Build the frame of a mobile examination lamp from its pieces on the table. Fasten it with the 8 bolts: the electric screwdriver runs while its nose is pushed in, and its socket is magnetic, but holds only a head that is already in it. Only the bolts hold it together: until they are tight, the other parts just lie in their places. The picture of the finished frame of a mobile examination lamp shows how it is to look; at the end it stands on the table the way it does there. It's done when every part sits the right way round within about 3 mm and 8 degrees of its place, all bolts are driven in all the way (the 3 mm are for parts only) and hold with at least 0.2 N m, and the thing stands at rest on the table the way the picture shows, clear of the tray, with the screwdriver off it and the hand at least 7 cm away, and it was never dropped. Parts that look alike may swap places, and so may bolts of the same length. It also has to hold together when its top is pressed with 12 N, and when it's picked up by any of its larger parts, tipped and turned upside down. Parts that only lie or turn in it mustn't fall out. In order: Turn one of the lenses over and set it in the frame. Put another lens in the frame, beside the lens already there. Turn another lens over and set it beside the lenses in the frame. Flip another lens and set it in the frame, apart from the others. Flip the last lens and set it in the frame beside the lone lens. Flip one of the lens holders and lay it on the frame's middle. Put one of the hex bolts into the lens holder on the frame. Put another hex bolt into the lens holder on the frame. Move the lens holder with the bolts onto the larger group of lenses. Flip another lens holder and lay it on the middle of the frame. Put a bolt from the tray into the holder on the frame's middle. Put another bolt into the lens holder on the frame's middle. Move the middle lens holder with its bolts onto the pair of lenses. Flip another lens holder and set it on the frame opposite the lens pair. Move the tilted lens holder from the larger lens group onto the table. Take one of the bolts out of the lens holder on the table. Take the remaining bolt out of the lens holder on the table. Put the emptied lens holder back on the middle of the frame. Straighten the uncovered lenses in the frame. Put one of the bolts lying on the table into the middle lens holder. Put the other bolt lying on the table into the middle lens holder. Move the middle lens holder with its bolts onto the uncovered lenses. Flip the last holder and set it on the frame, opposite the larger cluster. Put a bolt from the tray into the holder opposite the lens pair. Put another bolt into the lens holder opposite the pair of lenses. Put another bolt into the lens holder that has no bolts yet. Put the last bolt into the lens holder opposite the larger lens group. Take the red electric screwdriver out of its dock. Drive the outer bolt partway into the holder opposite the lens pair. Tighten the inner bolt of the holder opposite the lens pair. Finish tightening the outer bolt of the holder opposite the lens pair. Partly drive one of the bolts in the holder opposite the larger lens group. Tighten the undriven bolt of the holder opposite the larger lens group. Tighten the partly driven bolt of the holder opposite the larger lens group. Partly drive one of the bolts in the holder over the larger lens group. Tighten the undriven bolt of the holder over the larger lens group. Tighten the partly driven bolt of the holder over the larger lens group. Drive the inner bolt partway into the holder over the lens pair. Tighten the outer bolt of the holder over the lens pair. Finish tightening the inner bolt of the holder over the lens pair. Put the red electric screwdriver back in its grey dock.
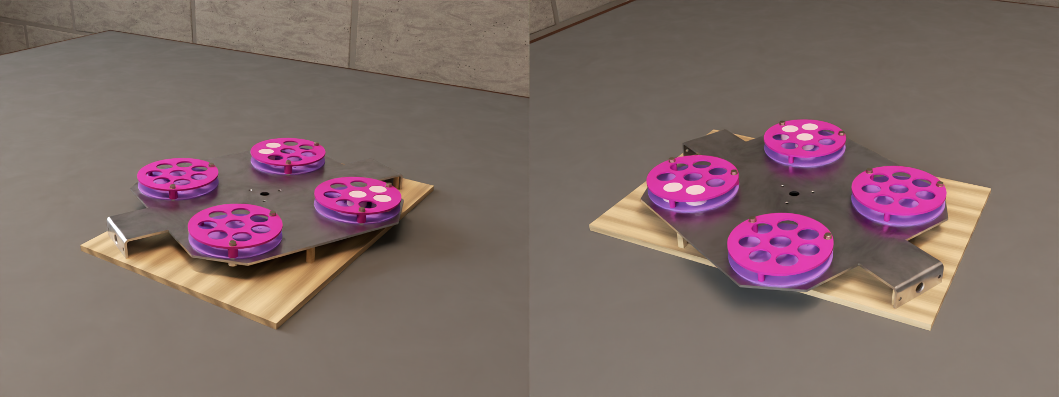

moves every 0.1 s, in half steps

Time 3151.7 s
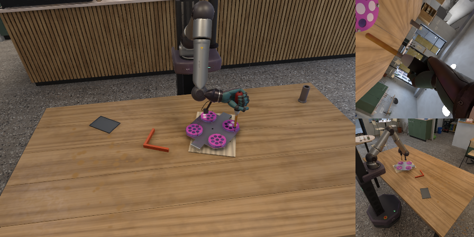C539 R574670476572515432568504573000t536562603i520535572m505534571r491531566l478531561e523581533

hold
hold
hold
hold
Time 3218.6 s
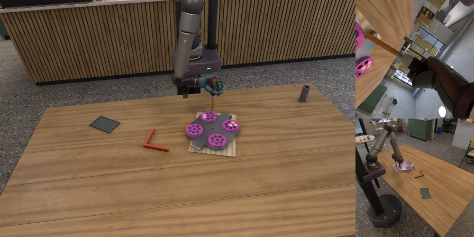C539 R549672513572515432568505573000t536562603i519535572m505534571r491531566l478531561e511574540

hold
hold
Ri501511484
hold
hold
hold
hold
Rl502510489
hold
hold
hold
Rr500510486
hold
hold
hold
hold
hold
hold
hold
hold
Rr499510486
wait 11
R500498500
hold
R502498499
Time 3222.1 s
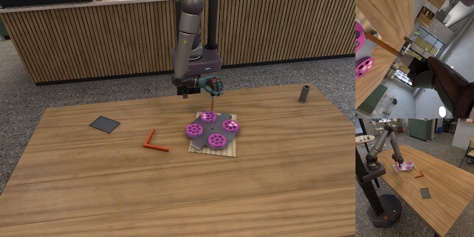C539 R549673513572515432568505573000t536562603i520535572m505534571r491531566l478531561e511575540

hold
hold
R500498503
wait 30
R501498502
hold
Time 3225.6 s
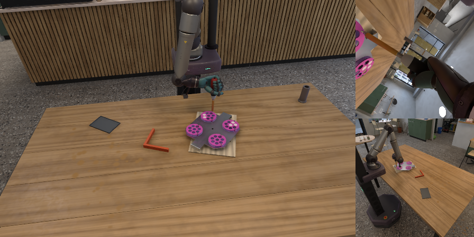C539 R550673513572515432568505573000t536562603i520535572m505534571r491531566l478531561e512575540

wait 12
Rr500510487
hold
hold
hold
hold
hold
hold
hold
Rr499510486
hold
hold
hold
hold
hold
hold
hold
hold
hold
hold
R500502503
R500510503e506510501
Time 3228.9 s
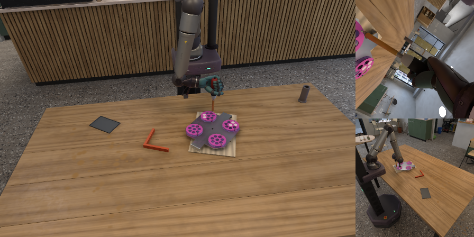C539 R550673513572515432568505573000t536562603i520535572m505534571r491531566l478531561e512575540

R500514503
hold
hold
R498504501
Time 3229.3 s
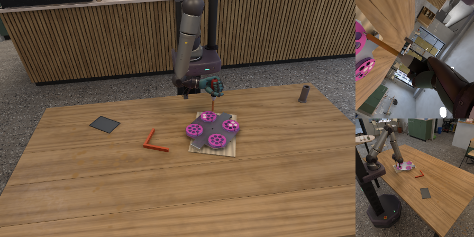C539 R550674513572516432568505573000t536562603i519535572m505534571r491531566l478531561e512576540

Rr500510486
hold
hold
hold
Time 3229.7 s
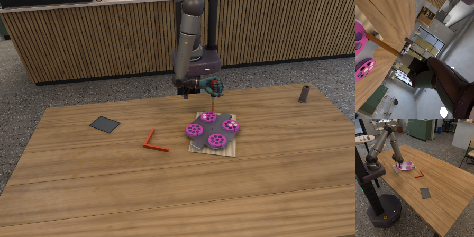C539 R550674513572516432568505573000t536562603i520535572m505534571r491531566l478531561e513576540

hold
hold
hold
hold
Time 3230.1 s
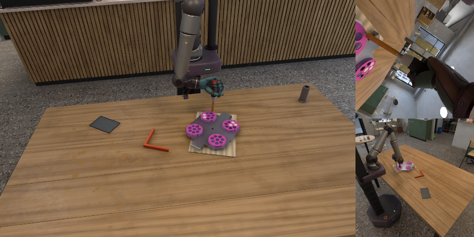C539 R550674513572516432568505573000t536562603i520535572m505534571r491531566l478531561e513576540

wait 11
Rr499510485
Rm501510487
hold
hold
hold
hold
hold
hold
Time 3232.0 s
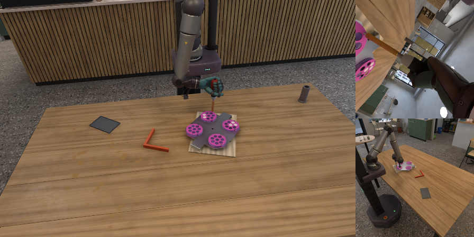C539 R550674513572516432568505573000t536562603i520535572m506534571r491531565l478531561e513576540

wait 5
R501502502m500510488
hold
R501504502
R501504502
Rr500510486
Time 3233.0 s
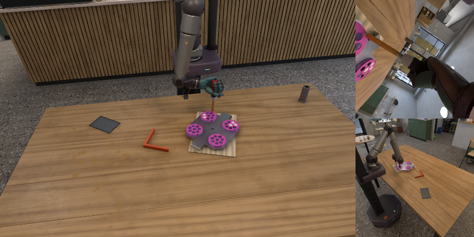C539 R550675513572517432568505573000t536562603i519535572m506534571r491531566l478531561e513576540

R501504502
hold
R503504500
hold
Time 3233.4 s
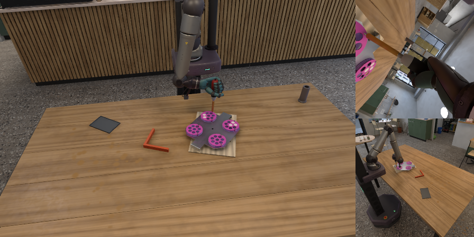C539 R550675513572517432568505573000t536562603i520535572m506534571r491531566l478531561e513576540

R500504500
R500504500
Rr499510486l502510488
hold
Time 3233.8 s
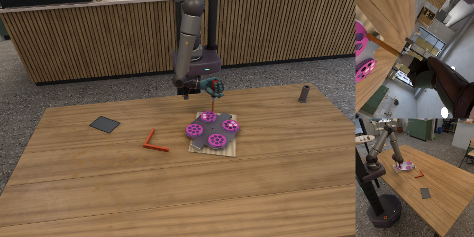C539 R550675513572517432568505573000t536562603i520535572m506534571r491531566l478531561e513576539

hold
Rm500510487
hold
hold
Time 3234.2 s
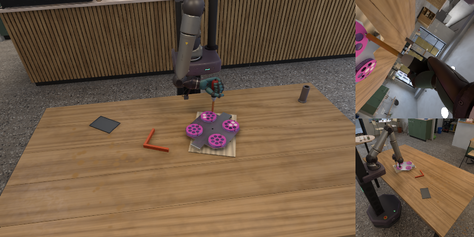C539 R550675513572517432568505573000t536562603i519535572m505534571r491531566l478531561e513576539

hold
hold
hold
hold
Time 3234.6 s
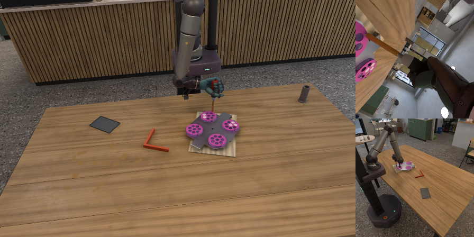C539 R550675513572517432568505573000t536562603i519535572m505534571r491531566l478531561e513576539

hold
hold
Rr500510486
hold
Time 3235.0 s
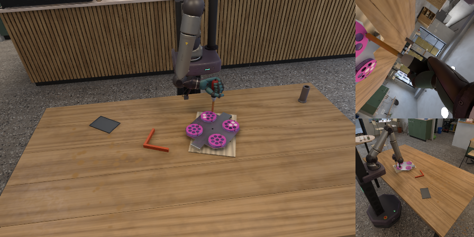C539 R550675513572517432568505573000t536562603i519535572m505534571r491531566l478531561e513577539

hold
hold
hold
hold
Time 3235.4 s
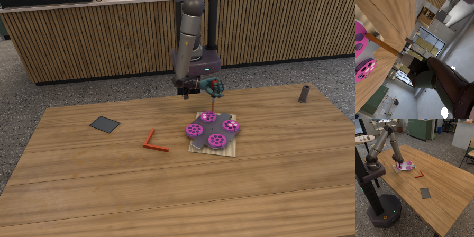C539 R550675513572517432568505573000t536562603i520535572m505534571r491531566l478531561e513577539

hold
hold
hold
Rm500510488
hold
hold
hold
hold
Rr499510486
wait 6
Rl502510489
hold
hold
Ri501512485
hold
hold
Rr500510486
Rm501510488
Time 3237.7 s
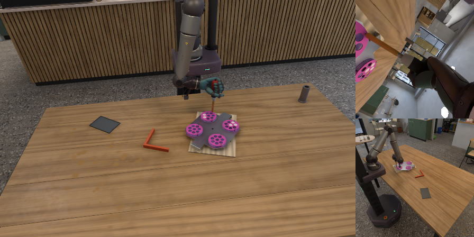C539 R550675513571517432568505573000t536562603i520535572m505534571r491531566l478531561e513577539

hold
hold
hold
R501502502
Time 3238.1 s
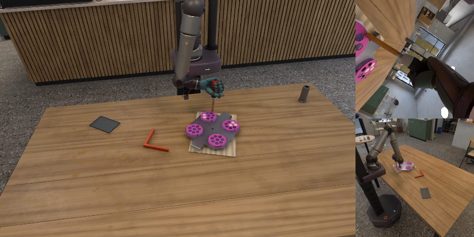C539 R550675513572517432568505573000t536562603i520535572m506534571r491531566l478531561e513577539

hold
R501504502
hold
hold
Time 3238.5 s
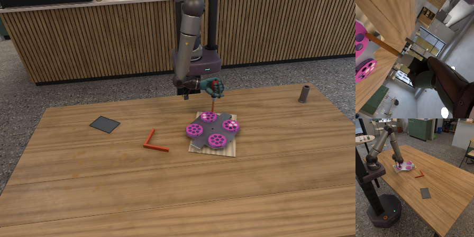C539 R550676513572517432568505573000t536562603i520535572m506534571r491531566l478531561e513577539

Rm500510488
hold
Rr499510486
hold
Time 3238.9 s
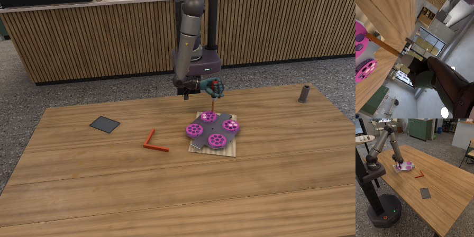C539 R551676513572517432568505573000t536562603i520535572m506534571r491531566l478531561e513577539

hold
hold
R501504502
hold
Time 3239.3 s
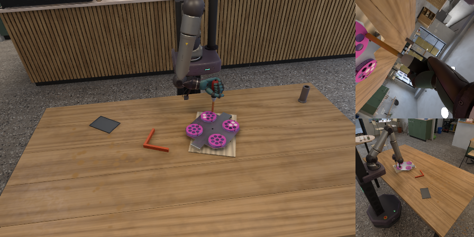C539 R551676513572517432568505573000t536562603i520535572m506534571r491531566l478531561e513577539

Rm500510487
hold
R498502501
hold
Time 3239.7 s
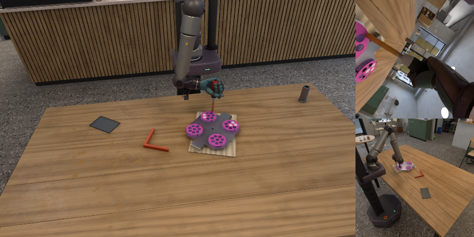C539 R551676513572517432568505573000t536562603i520535572m505534571r491531566l478531561e513577539

hold
Ri501511484
R501502502
Rl502510488
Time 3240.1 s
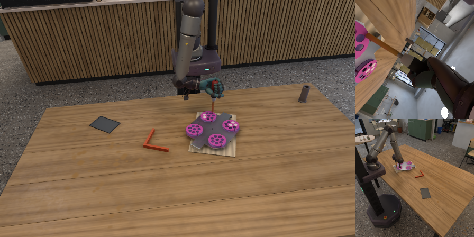C539 R550676513572517432568505573000t536562603i520535572m505534571r491531566l478531561e513577539

hold
hold
Rr500510486
hold
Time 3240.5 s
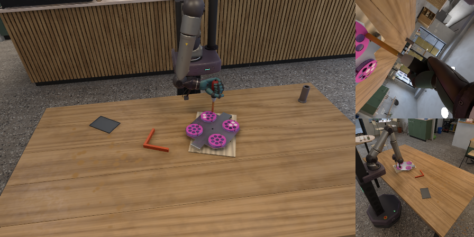C539 R551676513572517432568505573000t536562603i520535572m505534571r491531566l478531561e513577539

R500504500
hold
hold
hold
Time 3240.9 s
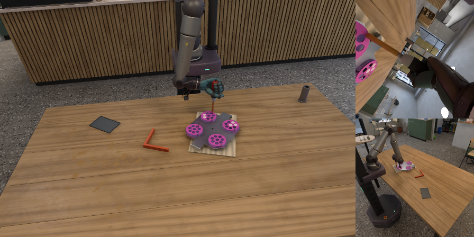C539 R551676513572517432568505573000t536562603i520535572m505534571r491531566l478531561e513577539

hold
hold
hold
hold
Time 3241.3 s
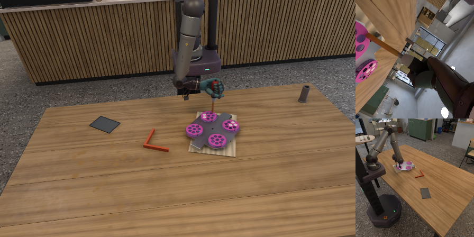C539 R551676513572517432568505573000t536562603i520535572m505534571r491531566l478531561e513577538

R501504502
hold
hold
Rr499510486
